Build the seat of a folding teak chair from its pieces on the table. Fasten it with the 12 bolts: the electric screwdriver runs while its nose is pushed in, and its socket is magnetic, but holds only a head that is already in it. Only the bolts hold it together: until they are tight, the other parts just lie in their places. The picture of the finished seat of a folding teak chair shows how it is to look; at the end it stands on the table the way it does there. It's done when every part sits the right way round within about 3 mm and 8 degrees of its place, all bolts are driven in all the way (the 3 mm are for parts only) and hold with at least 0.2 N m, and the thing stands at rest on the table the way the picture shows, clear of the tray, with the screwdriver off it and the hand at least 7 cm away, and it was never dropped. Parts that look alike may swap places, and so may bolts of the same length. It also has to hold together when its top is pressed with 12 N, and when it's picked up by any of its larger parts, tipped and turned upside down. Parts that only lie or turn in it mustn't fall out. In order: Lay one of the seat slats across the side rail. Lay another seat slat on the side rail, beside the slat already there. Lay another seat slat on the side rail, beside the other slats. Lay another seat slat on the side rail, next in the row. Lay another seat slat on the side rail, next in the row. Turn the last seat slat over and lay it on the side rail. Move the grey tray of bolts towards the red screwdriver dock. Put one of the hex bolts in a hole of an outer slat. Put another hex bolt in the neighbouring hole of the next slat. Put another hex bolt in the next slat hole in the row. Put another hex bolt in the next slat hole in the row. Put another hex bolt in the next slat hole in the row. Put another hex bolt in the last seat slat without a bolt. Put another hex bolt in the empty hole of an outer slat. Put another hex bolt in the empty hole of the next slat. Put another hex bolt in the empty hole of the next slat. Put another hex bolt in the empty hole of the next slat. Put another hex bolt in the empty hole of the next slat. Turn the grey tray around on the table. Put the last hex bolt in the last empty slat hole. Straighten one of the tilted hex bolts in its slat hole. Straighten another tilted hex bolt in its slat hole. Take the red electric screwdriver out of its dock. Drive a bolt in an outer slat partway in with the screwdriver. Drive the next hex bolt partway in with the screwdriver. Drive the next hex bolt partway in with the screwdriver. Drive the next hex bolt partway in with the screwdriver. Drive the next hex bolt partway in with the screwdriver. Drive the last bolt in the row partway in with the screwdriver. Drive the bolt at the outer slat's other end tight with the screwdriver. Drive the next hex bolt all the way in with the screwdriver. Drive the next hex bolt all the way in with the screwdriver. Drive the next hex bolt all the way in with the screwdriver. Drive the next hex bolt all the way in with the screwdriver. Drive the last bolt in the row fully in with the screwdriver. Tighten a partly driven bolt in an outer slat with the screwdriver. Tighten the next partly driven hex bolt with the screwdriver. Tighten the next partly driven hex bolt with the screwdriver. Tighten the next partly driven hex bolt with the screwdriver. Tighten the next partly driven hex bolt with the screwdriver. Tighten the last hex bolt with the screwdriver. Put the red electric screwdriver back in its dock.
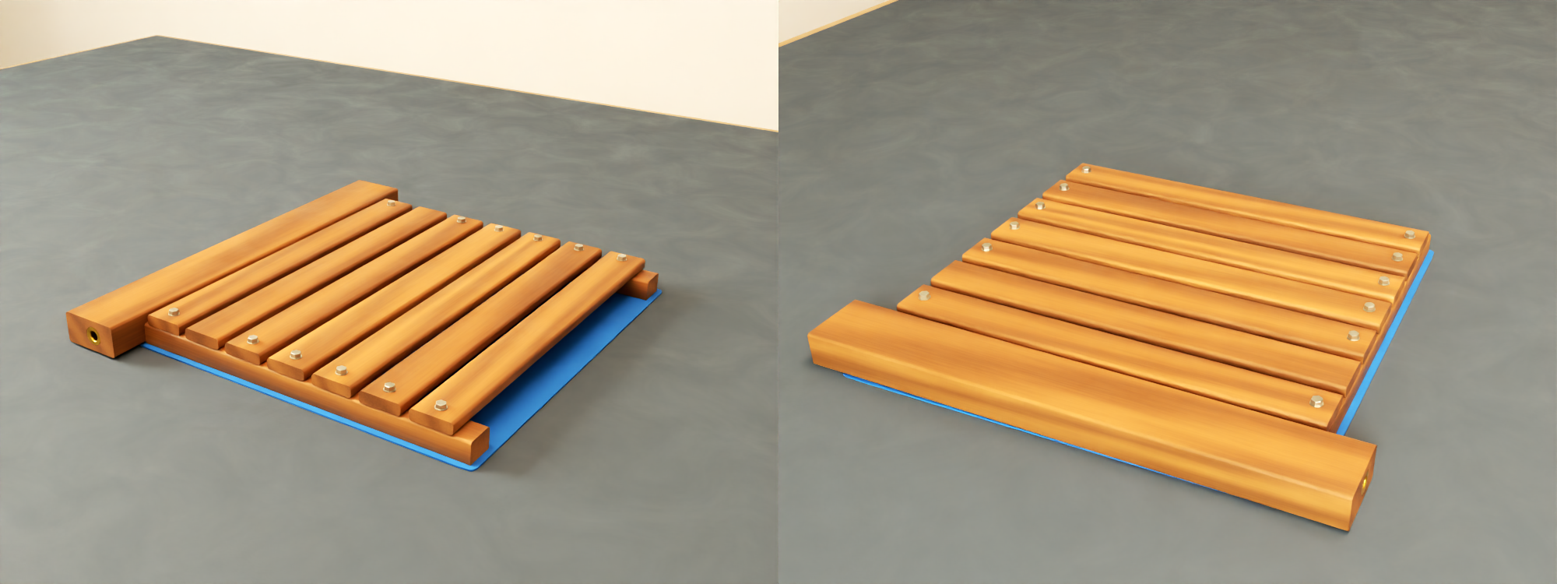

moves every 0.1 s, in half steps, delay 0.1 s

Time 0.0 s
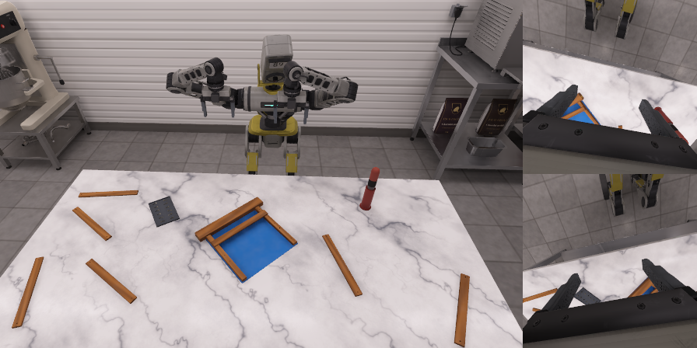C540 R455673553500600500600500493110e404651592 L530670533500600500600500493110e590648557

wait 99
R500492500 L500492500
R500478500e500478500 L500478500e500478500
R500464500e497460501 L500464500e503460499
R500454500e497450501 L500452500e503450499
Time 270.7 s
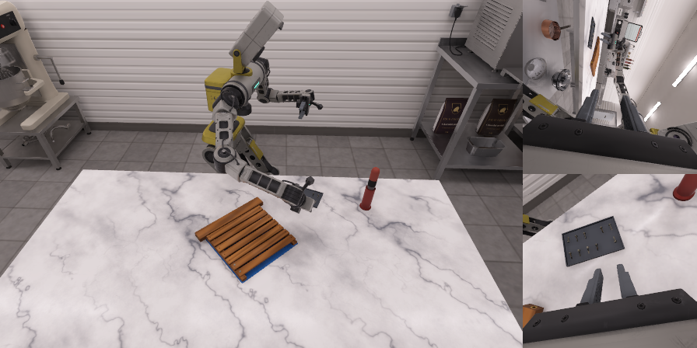C540 R545732476531577556587501450026e466679483 L552709618467499406500400501040e506723701

R561504562527490483500
R546514545521494487500
R526524526511498494500
R508528512505498498500
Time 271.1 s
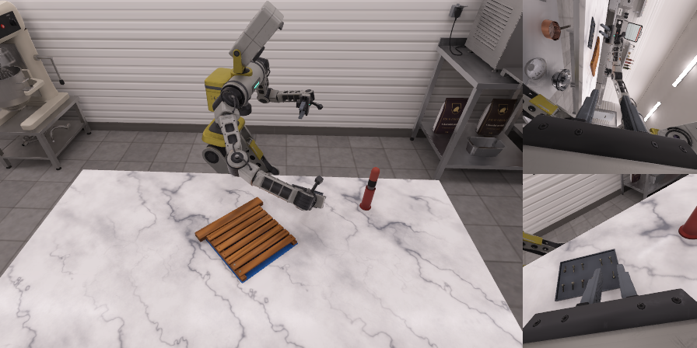C540 R557734488535561571589500455026e477686487 L552709618467499406500400501040e506723701

R499520502
R498508499
R500502500
hold
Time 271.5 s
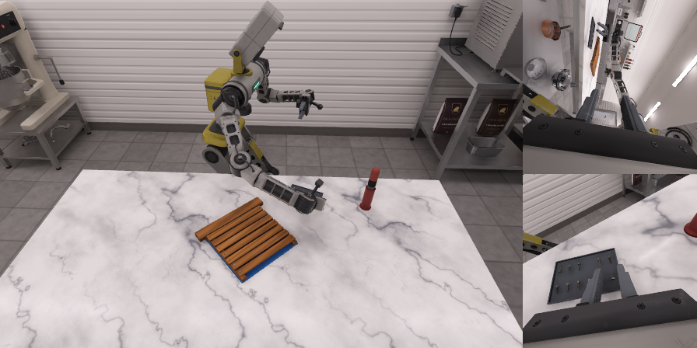C540 R557738489535560572590500456026e480689489 L552709618467499406500400501040e506723701

hold
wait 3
R500500500500504500495
R501504498500508500500
R501506498500512500487
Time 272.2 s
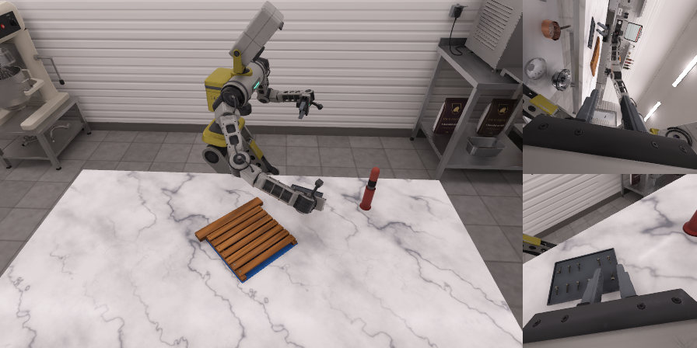C540 R558738489536560571589500454021e479689488 L552709618467499406500400501040e506723701

R501508498500518500500
R501508498498516499500
R500508500498510499500
R502506501500506500500
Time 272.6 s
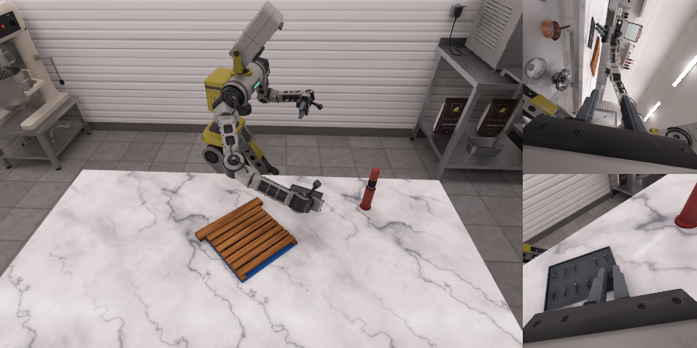C540 R558739488544561566583500445012e473689487 L552709618467499406500400501040e506723701

R501506498
R498506499500506500497
R497504501500510500500
R497500503500512500500
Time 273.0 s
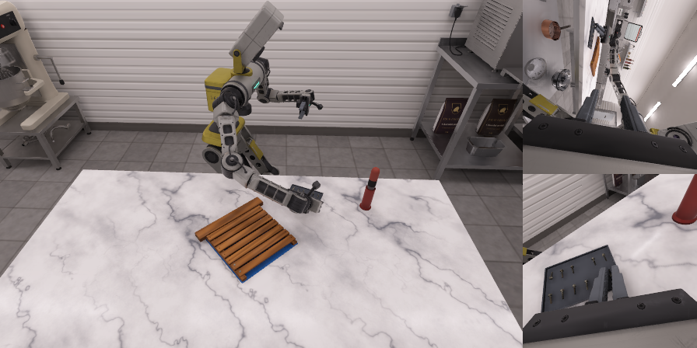C540 R558741488547560564581500441008e472689487 L552709618467499406500400501040e506723701

R498500504500514500500
R499500502500514500500
R497498501500510500500
R497498501500508500500
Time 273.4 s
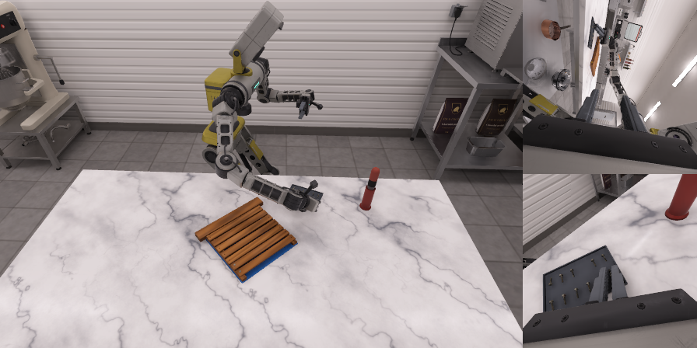C540 R557741489553561559574500433008e466688486 L552709618467499406500400501040e506723701

hold
hold
hold
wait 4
R500502500500496500500
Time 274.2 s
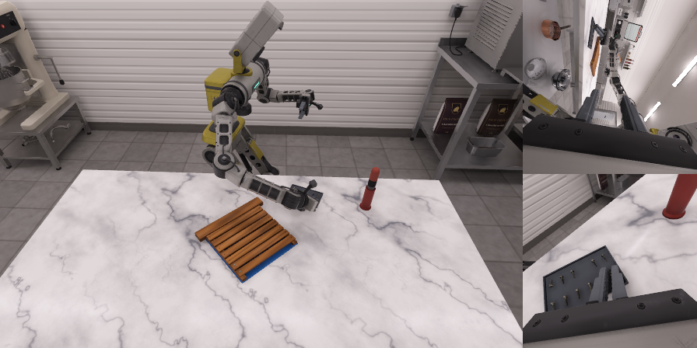C540 R557741489555561558573500431008e464687486 L552709618467499406500400501040e506723701

R499502502500492500500
R500502500500488500500
R501502498500484500500
R502504501500486500500
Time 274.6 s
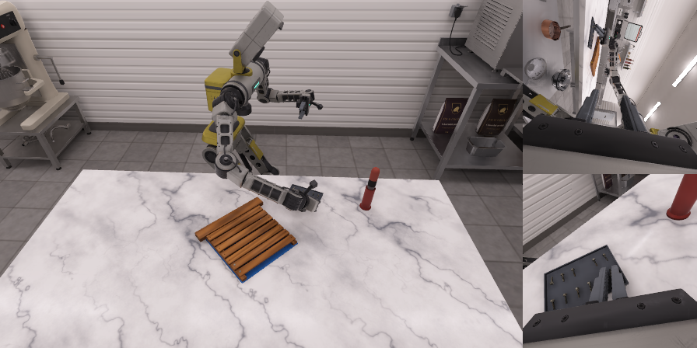C540 R557741489551561561576500436008e466688486 L552709618467499406500400501040e506723701

R502506501
R500504500500498500500
hold
hold
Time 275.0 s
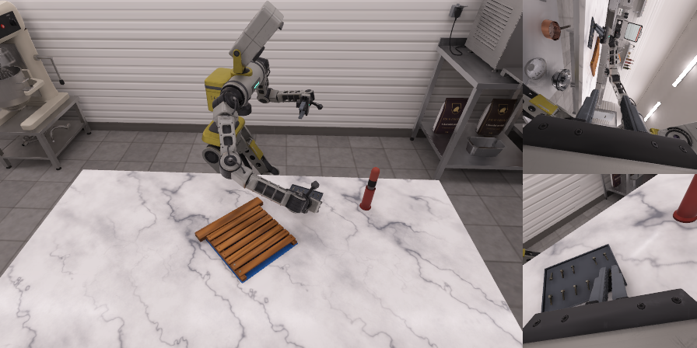C540 R557742489547560564580500441008e470689487 L552709618467499406500400501040e506723701

R500502500500500500492
hold
hold
hold
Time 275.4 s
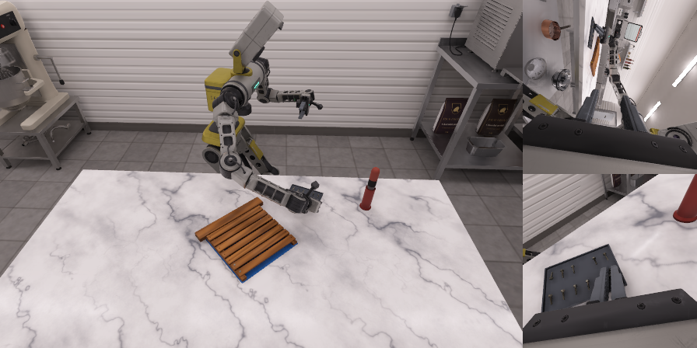C540 R557742489547560564581500441006e470689487 L552709618467499406500400501040e506723701

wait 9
R500498500
R500480500
R497460497499500502500
R482450482493504506500
R463456465486508512500
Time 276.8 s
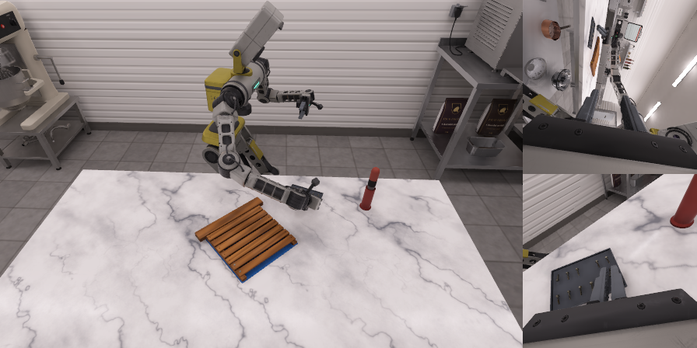C540 R556736488547562563580500440006e469687486 L552709618467499406500400501040e506723701

R441476443479512519500
R427494431472514525500
R420502426471514527500
R421504424471514527500
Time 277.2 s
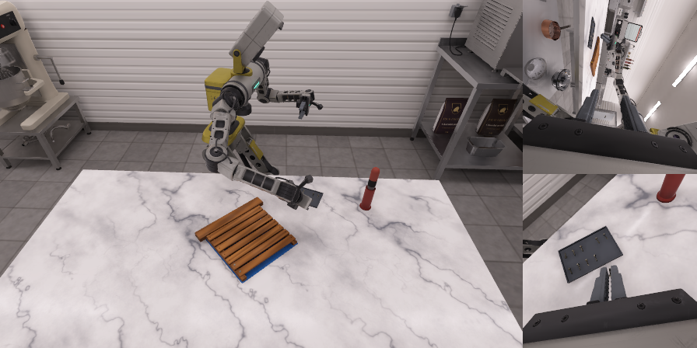C540 R543732475541578547574501433006e458677483 L552709618467499406500400501040e506723701

R420502426471516529500
R418500427472516530500
R414500425474514530500
R413500427474514532500
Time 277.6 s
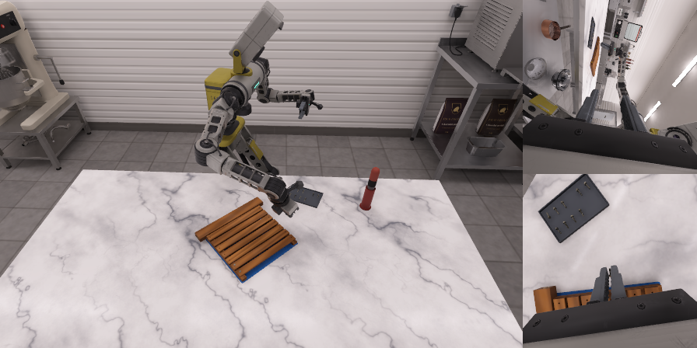C540 R524732459526593524565501424006e450669483 L552709618467499406500400501040e506723701

R415500428474516532500
R418498427475516533500
R416496426477516534500
R418496427477516534500
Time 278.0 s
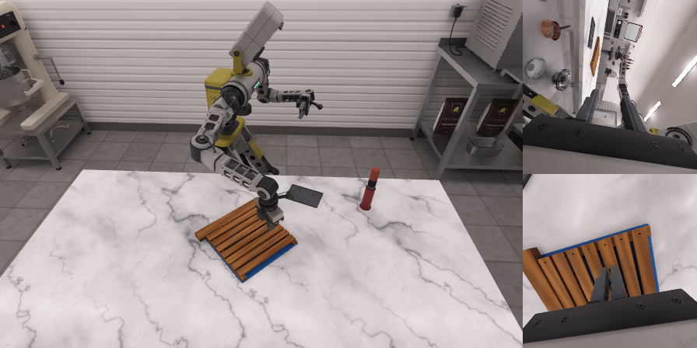C540 R505731443503600504555501417006e446665483 L552709618467499406500400501040e506723701

R416496426479514535500
R414496425481514535500
R414494425480516537500
R419496429481514535500
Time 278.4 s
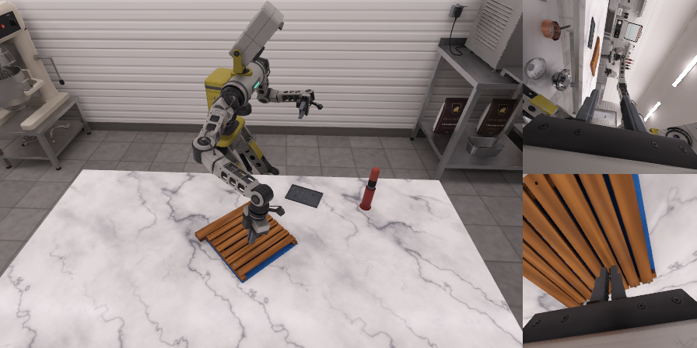C540 R486730426477597490545501411006e448666483 L552709618467499406500400501040e506723701

R430500439485512531500
R446508452487510525500
R472520473492506514500
R491526490
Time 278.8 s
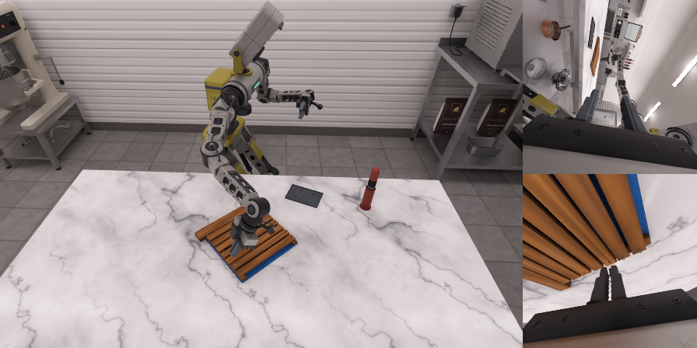C540 R472731414456588484536501407006e455671482 L552709618467499406500400501040e506723701

R499518497499498502500
hold
hold
hold
hold
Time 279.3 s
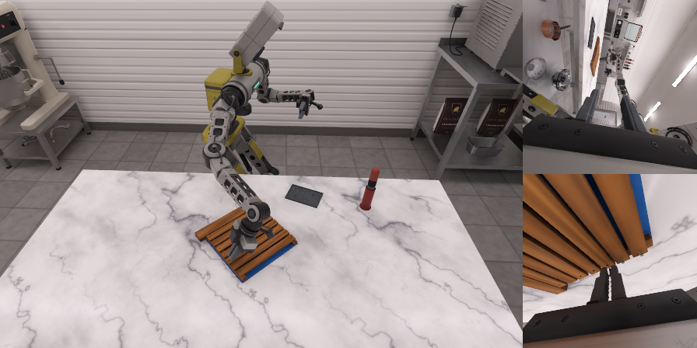C540 R472734413455587483536500407006e457673482 L552709618467499406500400501040e506723701

hold
R501506503
R501514507
R498514506
R494510500
R494506500
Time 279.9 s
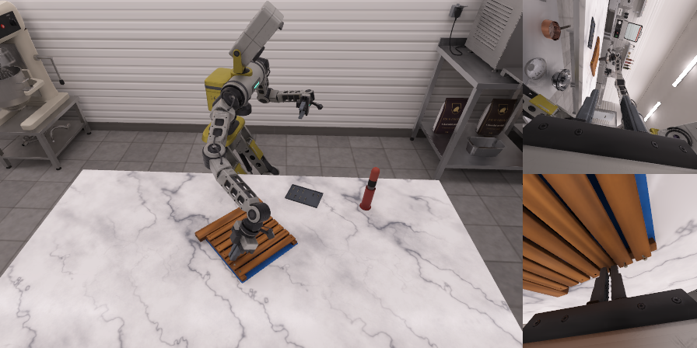C540 R472736414455587483536500407006e457673482 L552709618467499406500400501040e506723701

R496504500
R498502499
R502500501
hold
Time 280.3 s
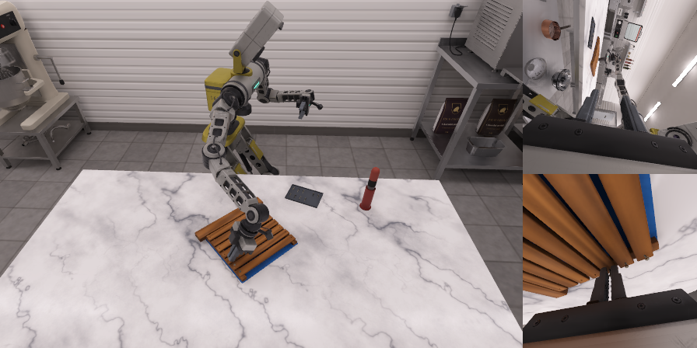C540 R471737414455587483536500407006e456674482 L552709618467499406500400501040e506723701

hold
hold
hold
hold
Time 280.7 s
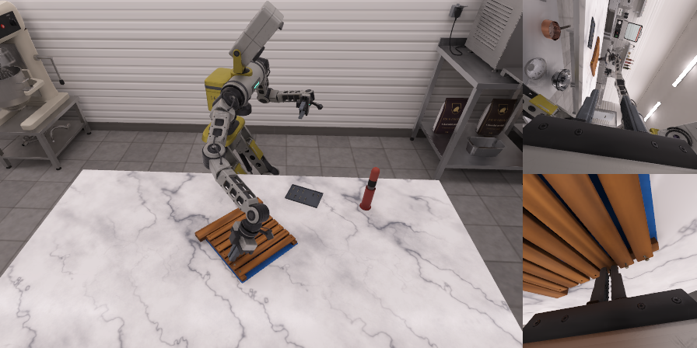C540 R471737414455587483536500407006e456674482 L552709618467499406500400501040e506723701

hold
hold
hold
hold
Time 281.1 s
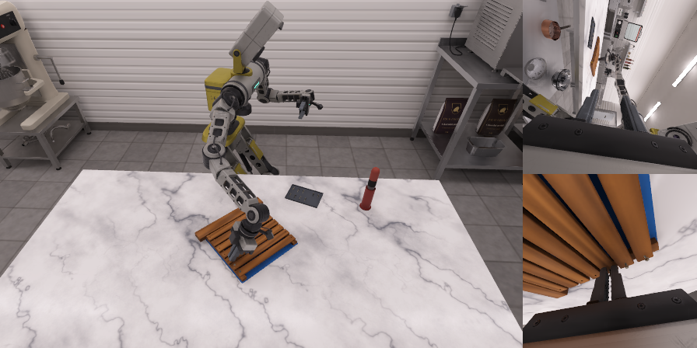C540 R471737414455587483536500407006e456674482 L552709618467499406500400501040e506723701

hold
hold
hold
hold
